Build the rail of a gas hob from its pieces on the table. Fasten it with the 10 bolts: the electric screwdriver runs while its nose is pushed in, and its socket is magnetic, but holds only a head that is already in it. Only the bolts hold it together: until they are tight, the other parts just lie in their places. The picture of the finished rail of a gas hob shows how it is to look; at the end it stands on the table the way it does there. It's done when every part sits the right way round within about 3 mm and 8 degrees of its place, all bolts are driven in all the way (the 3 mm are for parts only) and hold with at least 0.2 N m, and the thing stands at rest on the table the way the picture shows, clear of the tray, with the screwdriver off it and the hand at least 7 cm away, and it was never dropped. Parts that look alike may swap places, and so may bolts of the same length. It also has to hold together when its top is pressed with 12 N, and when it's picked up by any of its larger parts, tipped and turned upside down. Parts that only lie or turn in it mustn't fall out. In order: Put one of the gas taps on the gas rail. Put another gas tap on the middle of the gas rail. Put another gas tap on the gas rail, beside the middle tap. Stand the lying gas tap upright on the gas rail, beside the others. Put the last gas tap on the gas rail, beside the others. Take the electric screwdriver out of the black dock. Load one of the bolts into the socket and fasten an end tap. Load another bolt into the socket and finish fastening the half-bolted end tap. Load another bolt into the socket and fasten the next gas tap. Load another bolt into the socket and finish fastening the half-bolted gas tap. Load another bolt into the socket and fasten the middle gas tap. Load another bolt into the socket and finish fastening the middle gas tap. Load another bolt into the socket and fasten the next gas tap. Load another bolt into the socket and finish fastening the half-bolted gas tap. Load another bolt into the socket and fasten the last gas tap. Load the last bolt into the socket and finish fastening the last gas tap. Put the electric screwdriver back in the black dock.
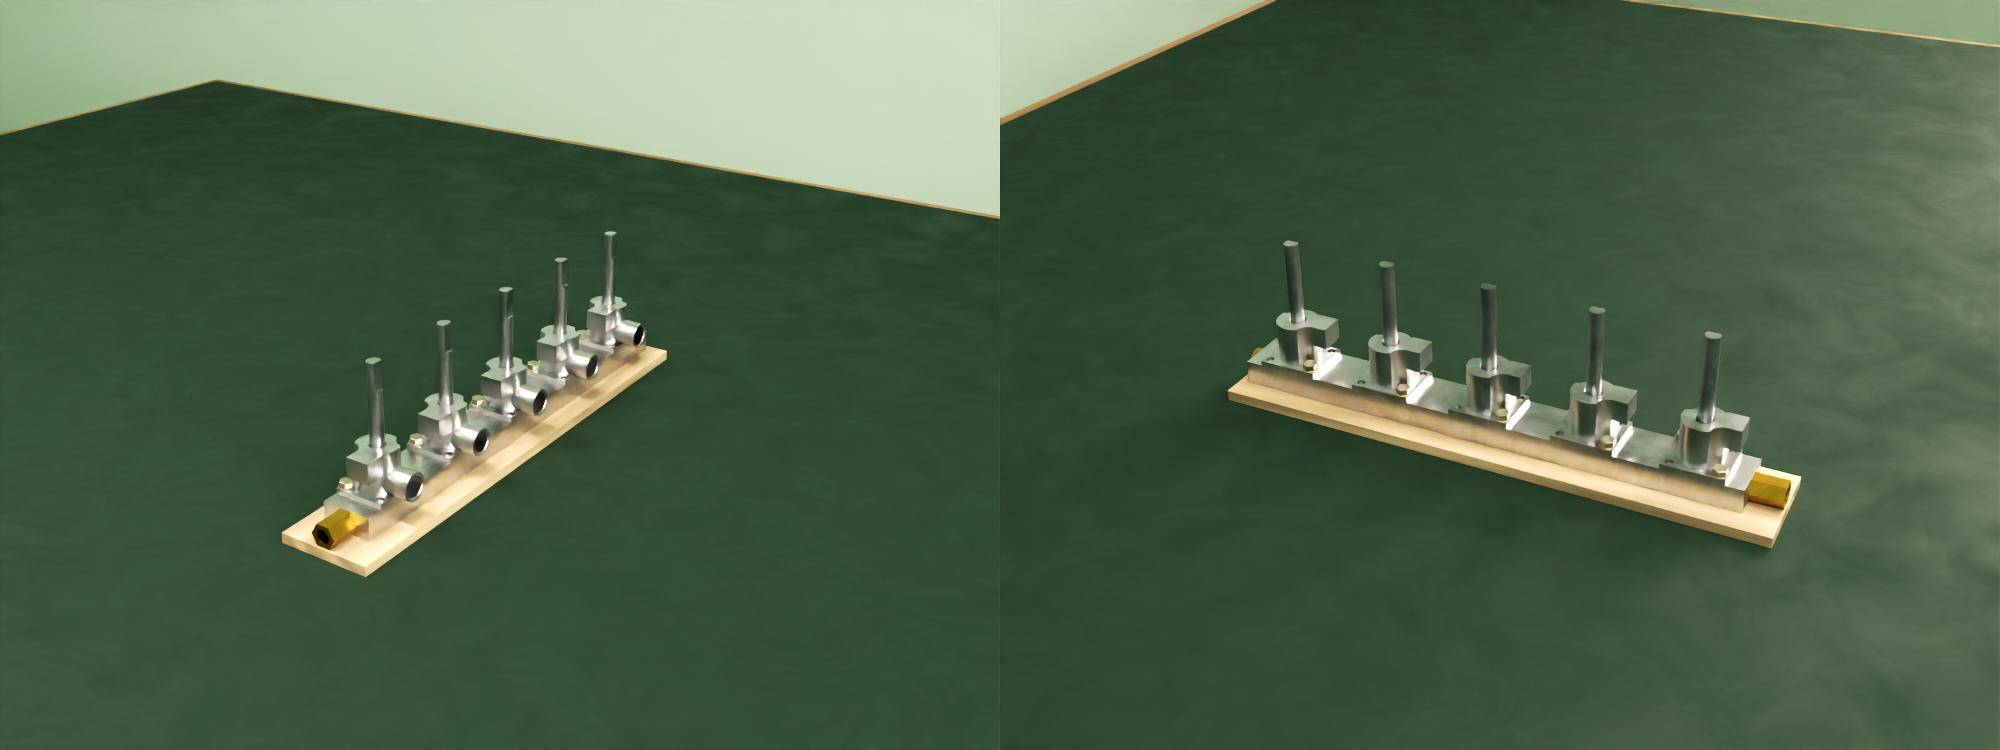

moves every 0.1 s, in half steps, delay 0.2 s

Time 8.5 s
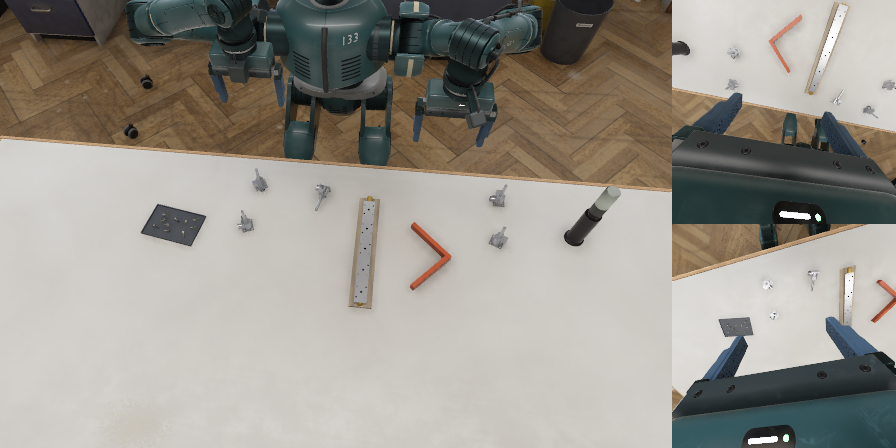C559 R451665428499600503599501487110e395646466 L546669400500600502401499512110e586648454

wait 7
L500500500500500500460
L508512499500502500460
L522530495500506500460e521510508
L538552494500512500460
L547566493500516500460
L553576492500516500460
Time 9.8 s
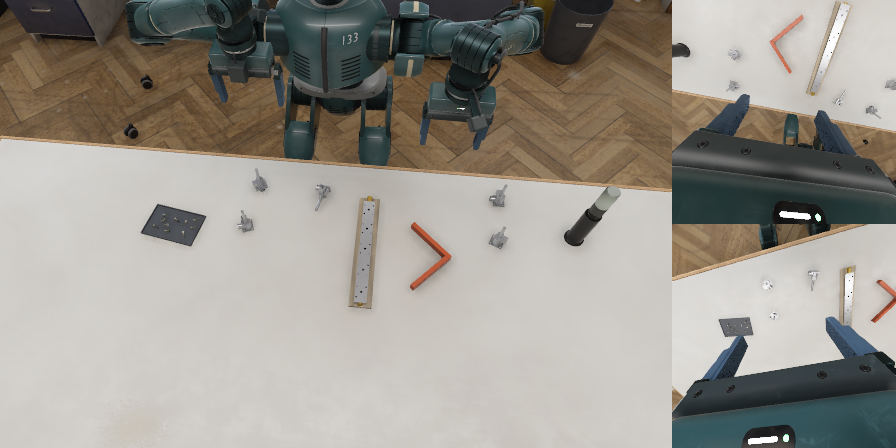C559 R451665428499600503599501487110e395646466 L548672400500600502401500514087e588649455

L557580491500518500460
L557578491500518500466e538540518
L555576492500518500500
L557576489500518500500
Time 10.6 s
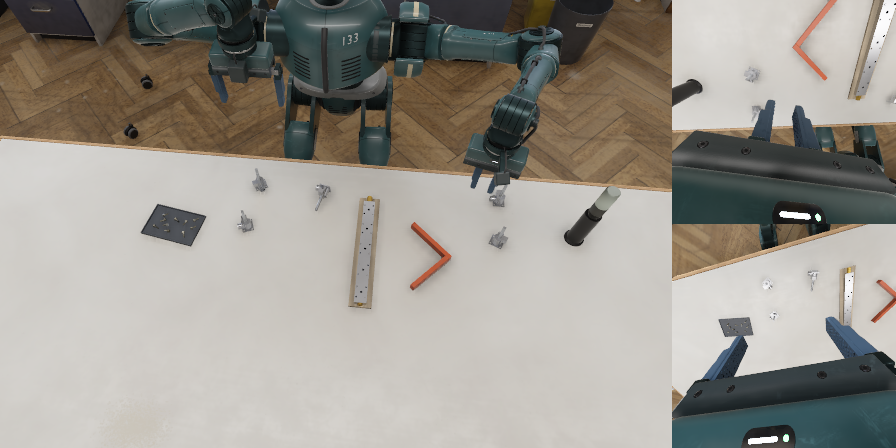C559 R451665428500600503599501487110e395646466 L572705396500600502408499539026e605667461

L555578490500518498500
L555576490500516500500
L551572490498516500500
L536560494498512500500
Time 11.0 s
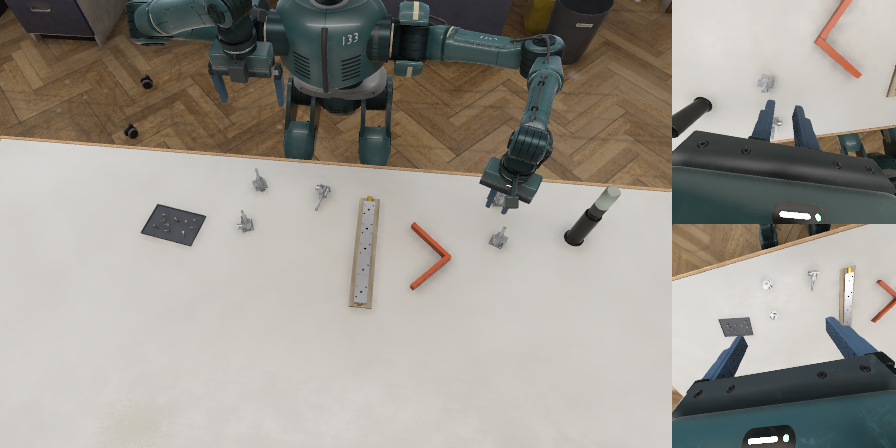C559 R451665428499600503599501487110e395646466 L586725394501600502415499552026e610676464

L518546498
L506526499
L502510500
hold
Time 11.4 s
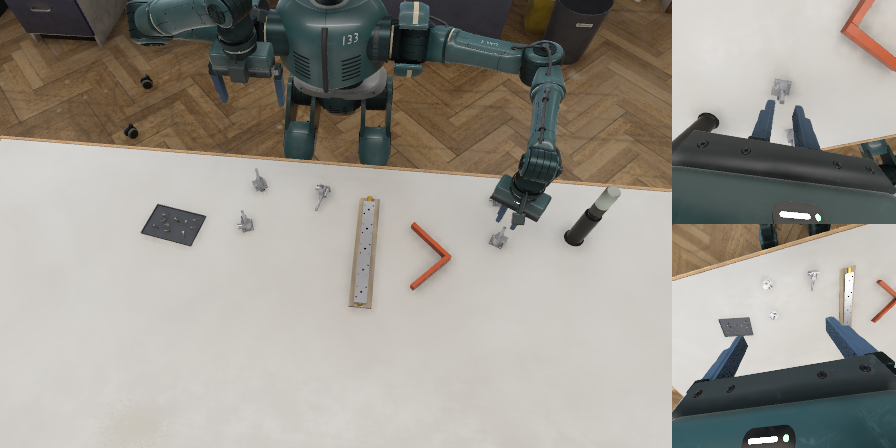C559 R451665428499600503599501487110e395646466 L592736393500600501419499558026e611679465

hold
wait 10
L500502500
L500518498500496500500
L500536498500492500500
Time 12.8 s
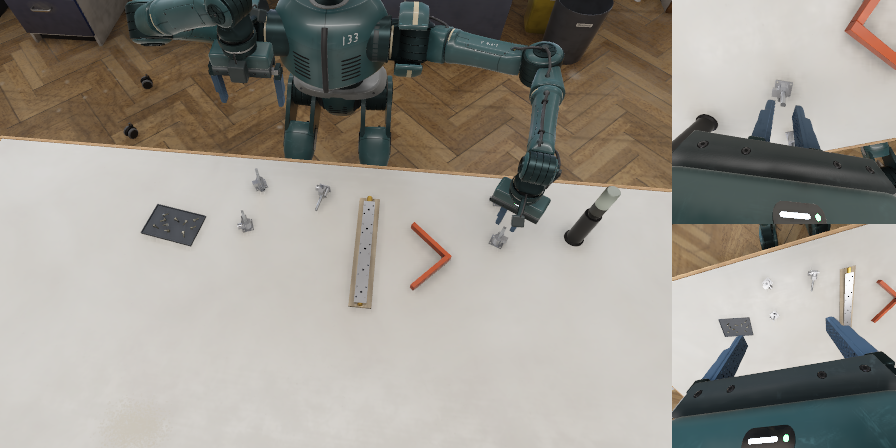C559 R451665428499600503599501487110e395646466 L593737393501600501418500558026e611680465

L500546500500492500500e497504494
L500544500500494500500
L500536498
L500530500
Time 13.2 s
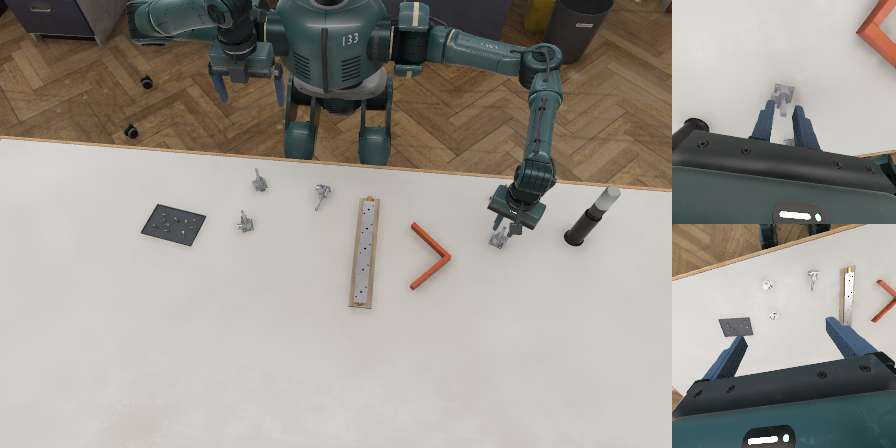C559 R451665428499600503599501487110e396646466 L593745393501600502416500554026e611681465

L500518500
hold
hold
L500500498500500500474
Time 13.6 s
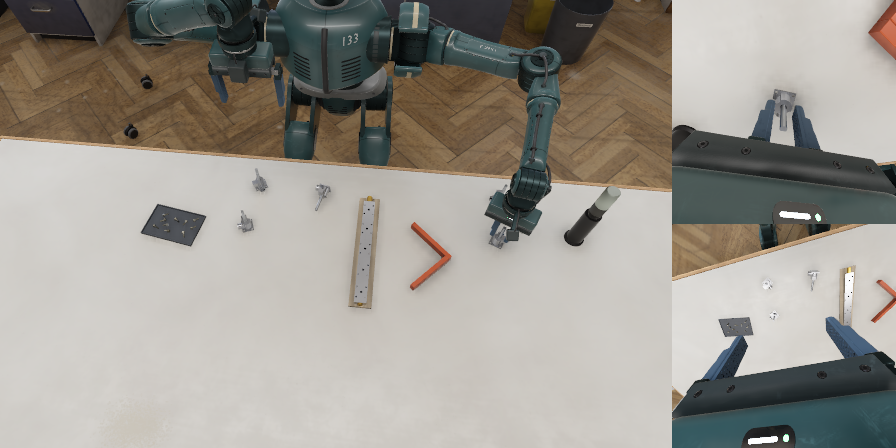C559 R451665428499600503599501487110e396646466 L593750393501600501415500553026e611682464

hold
L500500500
hold
hold
hold
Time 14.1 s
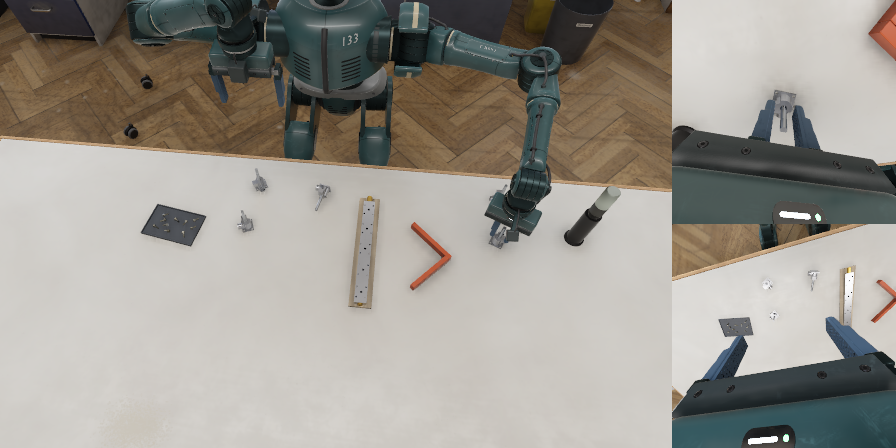C559 R451665428499600503599501487110e396646466 L593750393501600502415500553026e611682464

hold
hold
L500496500
L500482500
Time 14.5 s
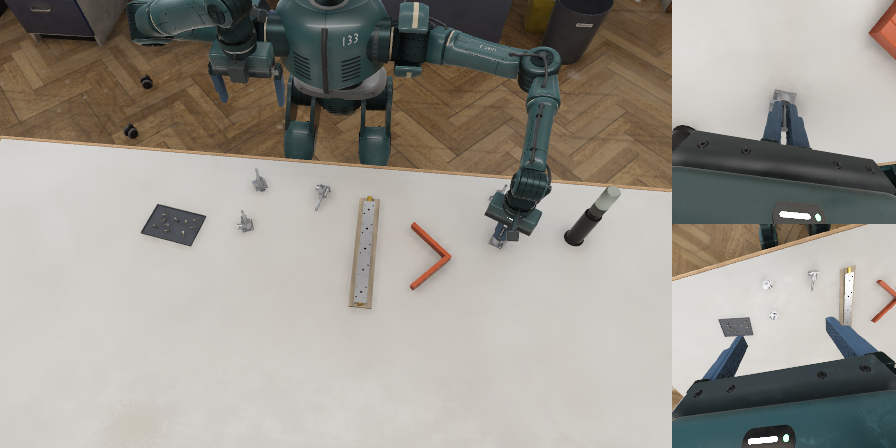C559 R451665428499600503599501487110e396646466 L593750393501600501415500553008e611682464

L500468500
L500462502
L500468502
L500482500
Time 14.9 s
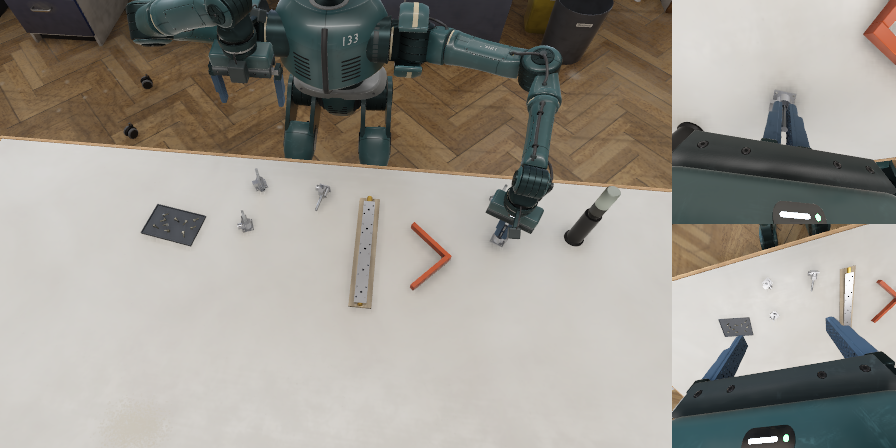C559 R451665428499600503599501487110e396646466 L593747393501600501415500553008e611682464

L500494500
hold
hold
hold
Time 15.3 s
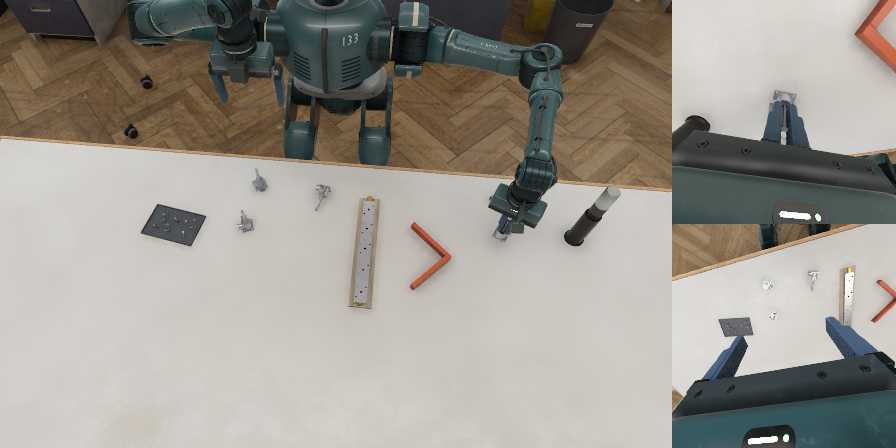C559 R451665428499600503599501487110e396646466 L593742393501600502415500553008e611681465

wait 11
L494500499500496500500
L481498496500488500500
L467498492500478500500
L456498489500470500500
L450498490500466500500
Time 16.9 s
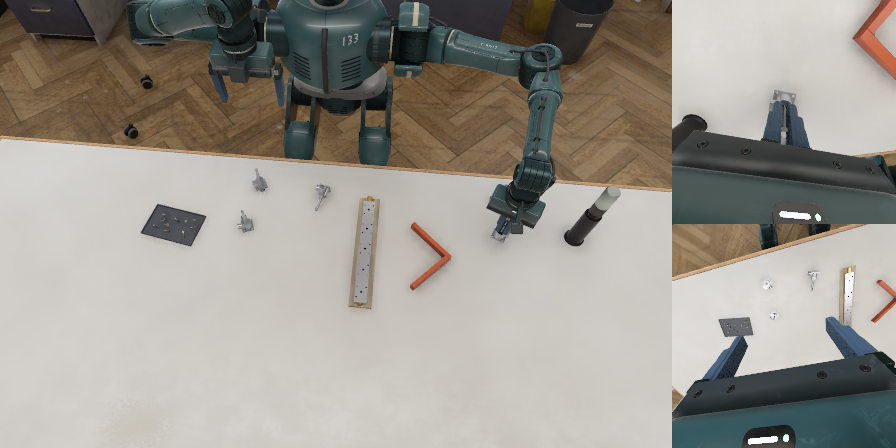C559 R451665428499600503599501487110e396646466 L591742393501600502413500549008e611681464

L448496490500466500500e481484478
L446494488500464500500
L446494486498464500500
L444498486498464500500
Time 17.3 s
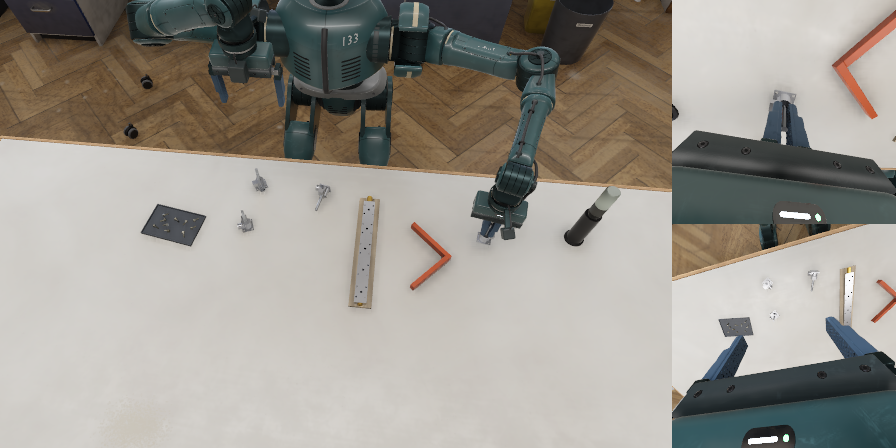C559 R451665428499600503599501487110e396646466 L579742389501600502403500524008e606678458

L446498486500464502500
L446496486500464502500
L446496486500464500500
L448496488500466500500
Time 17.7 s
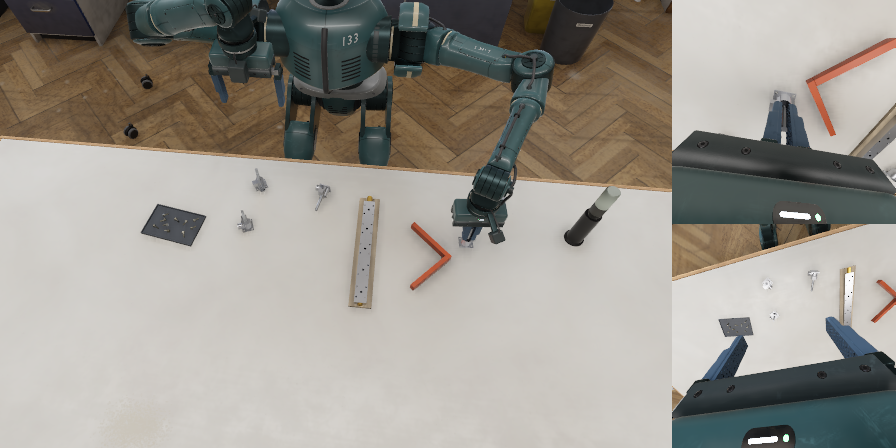C559 R451665428499600503599501487110e396646466 L567741386500600502400500496008e600676452

L448496488500466500500
L448496488498464500500e469486475
L446496488498464500500
L446496488500464500500
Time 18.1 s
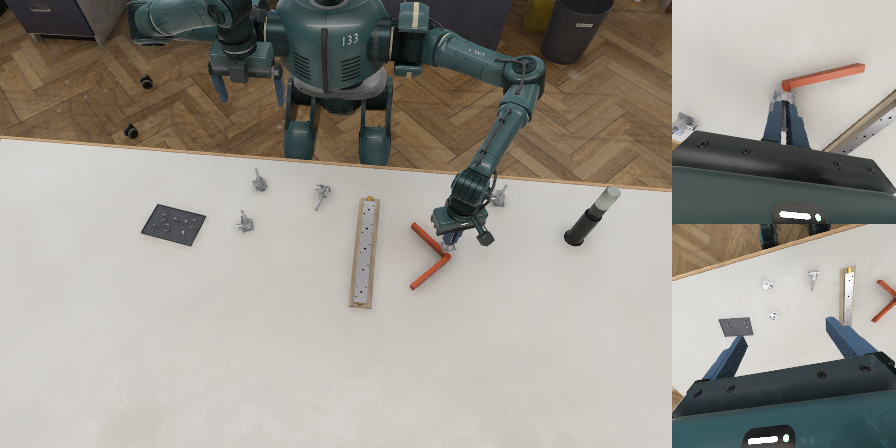C559 R451665428499600503599501487110e396646466 L557740383499600502404500473008e596675447

L447498490500464500500
L446496488500464500500
L446496488498464500500
L448496488498464500500e460490481
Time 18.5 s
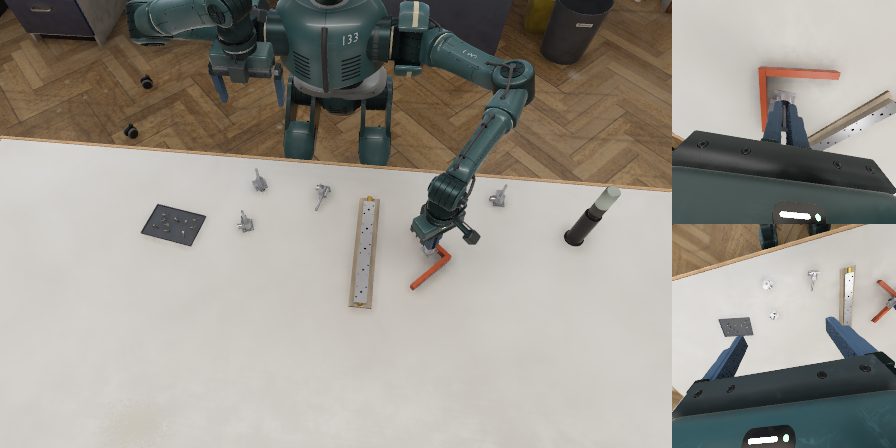C559 R451665428499600503599501487110e395646466 L545740380499600502415500448008e588673442

L448496488500464502500
L448494486500464502500
L446496488500464500500
L446498488500466500500
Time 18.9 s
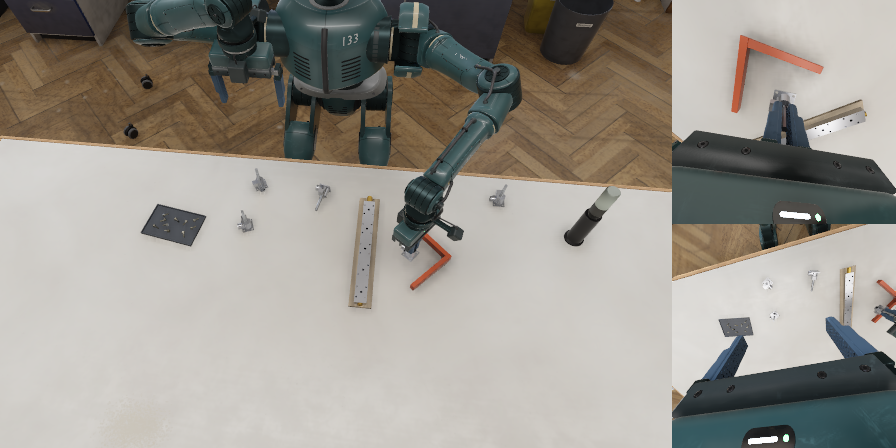C559 R451665428499600503599501487110e396646466 L533739377499600501433500426008e579672437

L446496488498466500500
L448496488498464500500
L446496486500464500500e448494486
L446498486500464500500
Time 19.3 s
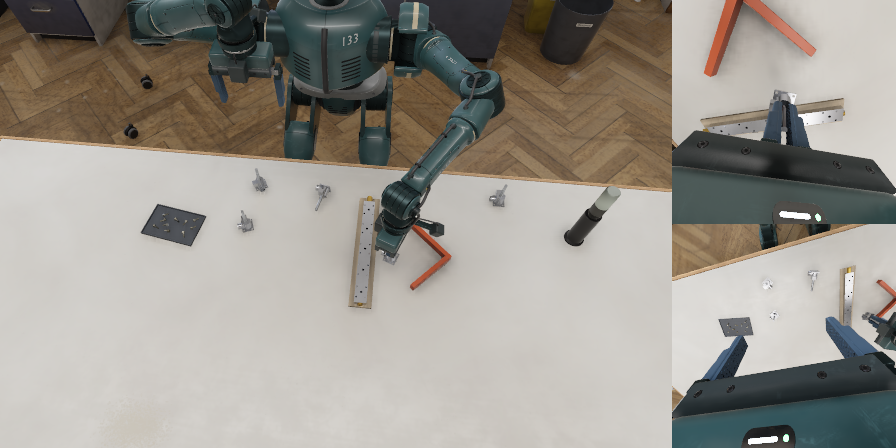C559 R451665428499600503599501487110e396646466 L520738373499600501458500409008e567672432

L448498488498466500500
L459506491500472500500
L473518493500482500500
L486528498500490500500
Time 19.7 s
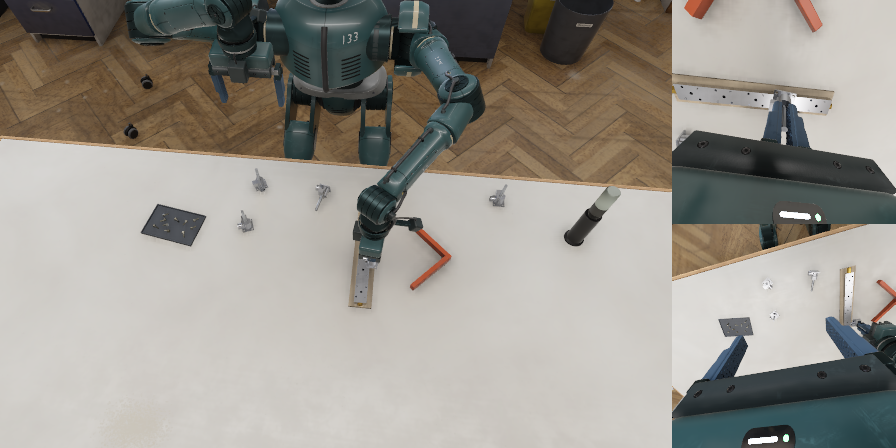C559 R451665428499600503599501487110e395646466 L511737370499600500481500402008e558671430

L496528500
L500518500
L500508500
hold
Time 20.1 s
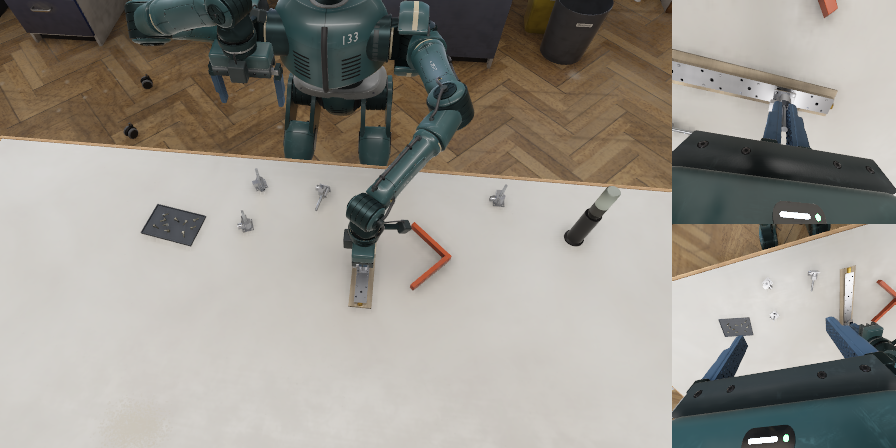C559 R451665428499600503599501487110e395646466 L507742370499600501490501400008e553675428

hold
L500500500
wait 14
L500502500
L502506498
L502508498
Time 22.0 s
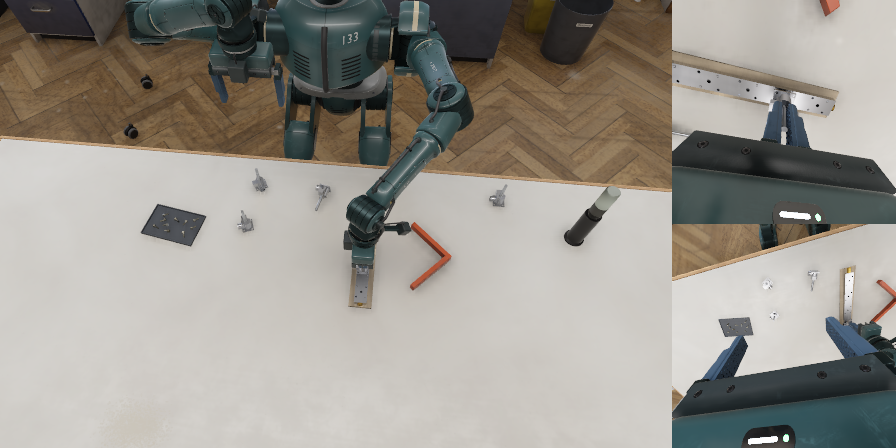C559 R451665428499600503599501487110e395646466 L507744369499600501490500400008e554675428

L500506500
hold
L500502500
L500504500
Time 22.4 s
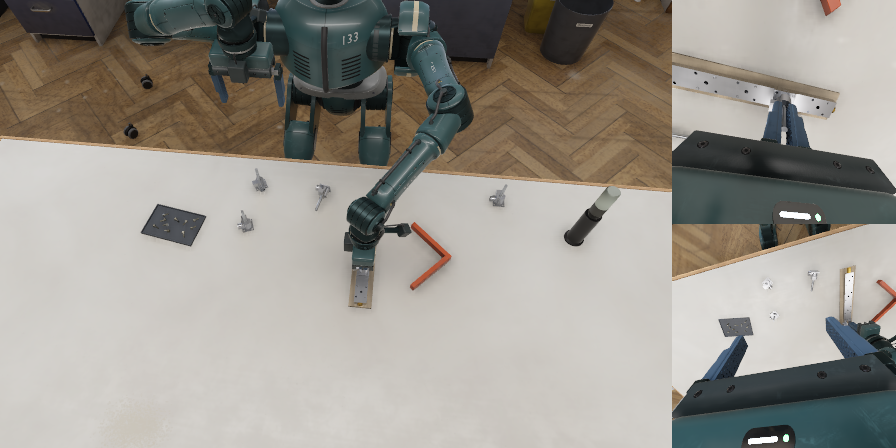C559 R451665428499600503599501487110e395646466 L507745369499600501490501400008e553676428

L500504500
hold
L500504500500500498500
hold
hold
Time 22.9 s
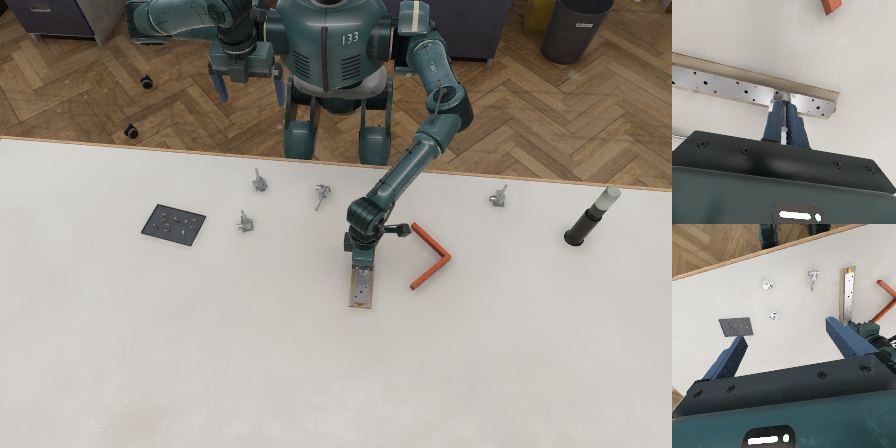C559 R451665428499600503599501487110e395646466 L507745369499600500490500400008e554676428

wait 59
L500504500500500500515
L500504500500500500514
hold
hold
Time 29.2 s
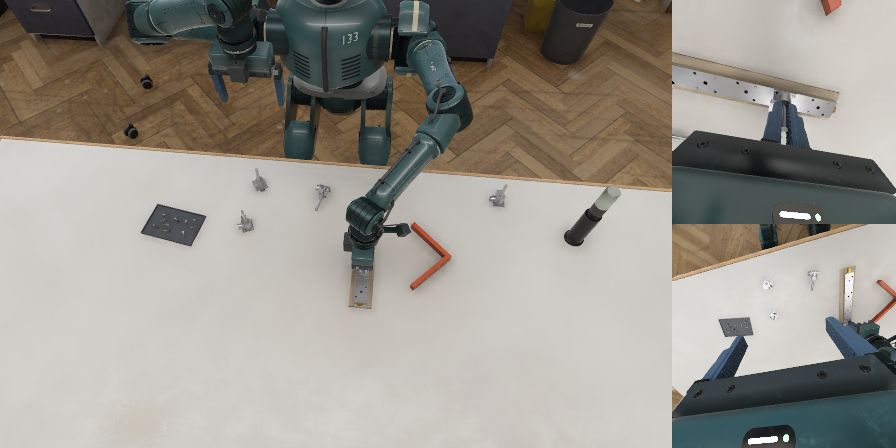C559 R451665428499600503599501487110e395646466 L507745369499600500490500400009e553676428

L500498500
L500484500
L500468500
L500454500e497474506
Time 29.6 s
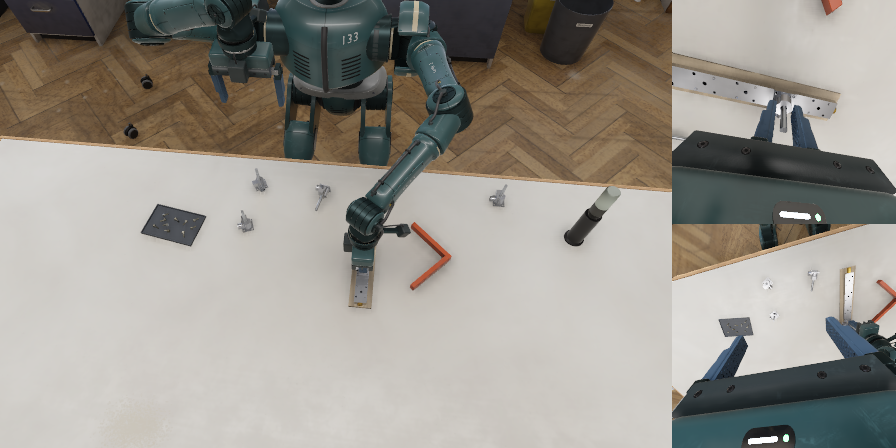C559 R451665428499600503599501487110e395646466 L507746369499600500490500400022e553676428

L500444500
L500436500
L500434500
L500446500
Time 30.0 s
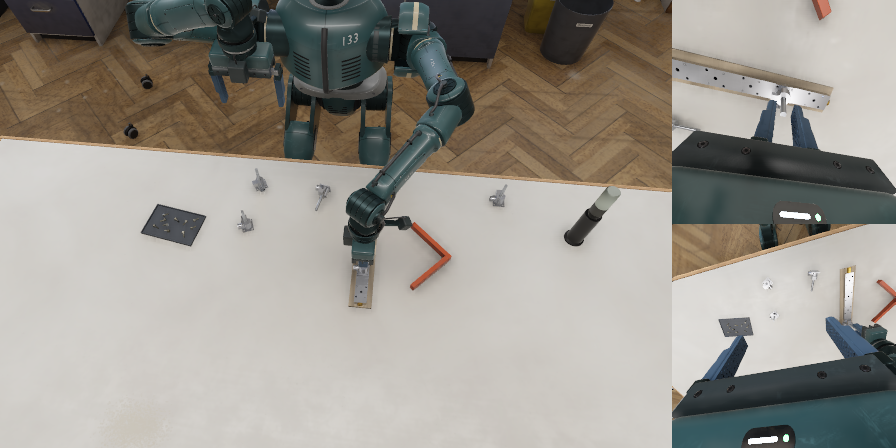C559 R451665428499600503599501487110e396646466 L507737369499600500490500400022e553672429

L500464502
L500482500
hold
L500500500
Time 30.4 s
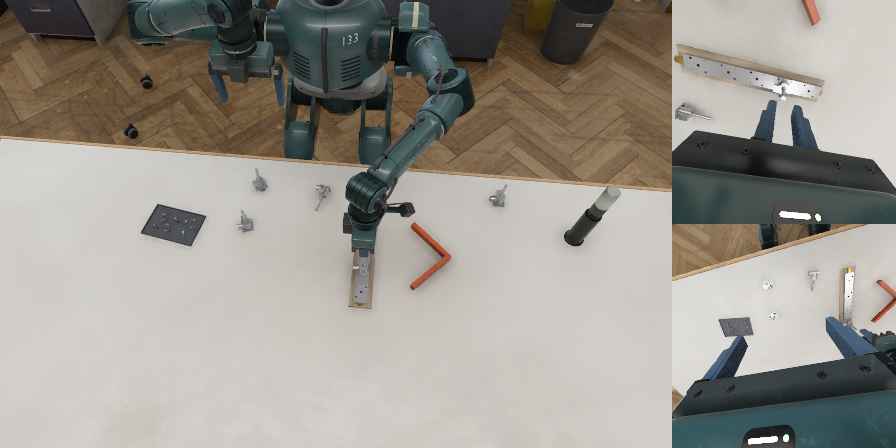C559 R451665428499600503599501487110e396646466 L507724369499600500490500400022e553667431

hold
hold
hold
R500494500 L500494500e498490500
R500480500e498480500 L500482500e498476500
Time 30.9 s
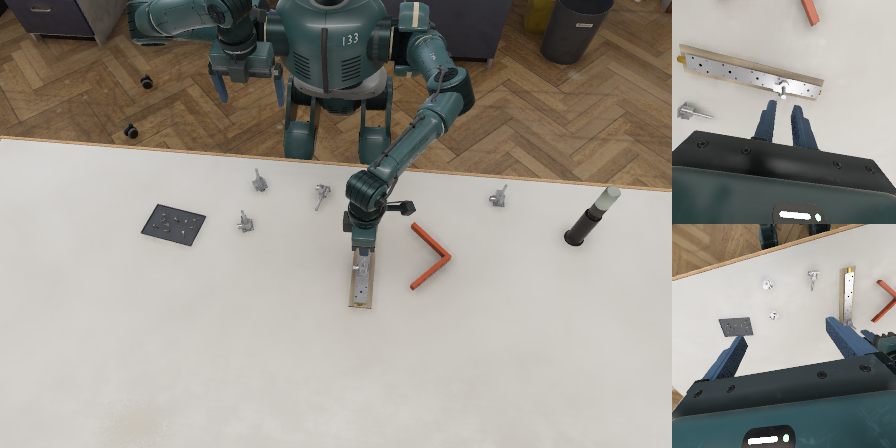C559 R451665428499600503599501487110e396646466 L507724369499600500490500400022e553667431

R500466500e498464500 L500466500e498462500
R500454500e498452500 L500454500e500454500
R500446500e498444500 L500446500e500446500
R500440500e498438498 L500438500e500438498
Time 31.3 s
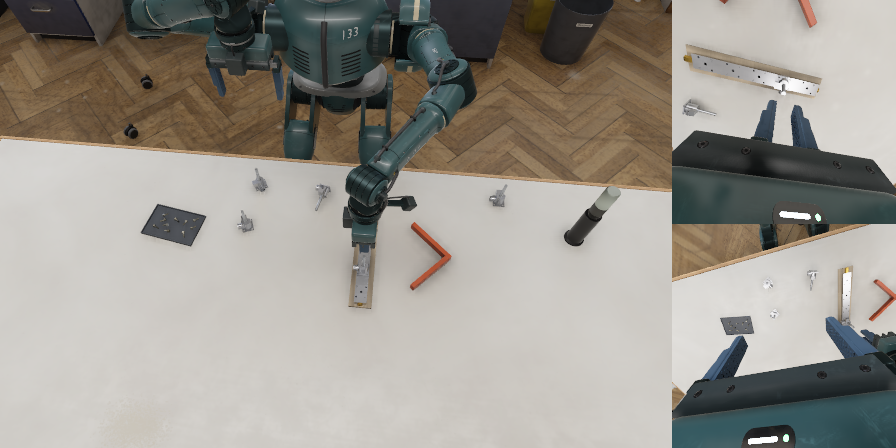C559 R451660428499600503599501487110e396642466 L507718369499600500490500400022e552662431

R500440500e496436496 L500438500e502436498
R500442500e493436495 L500442500e504438496
R502448500e491440491 L500450500e503444494
R502460500e489450489 L500460498e505454491
